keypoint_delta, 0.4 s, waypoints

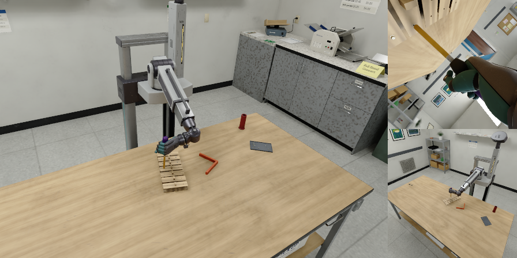R -160 884 1151, -97 8 23, -21 19 -96, 0, tips 36 64 103, 19 31 74, 5 29 74, -8 26 68, -20 28 67. Base. Camera 1815, 4 55 84, 100 -6 0

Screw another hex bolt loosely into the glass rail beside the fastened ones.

R500505501501500500501500500t498502499i501499495m500500500r500501497l502501485
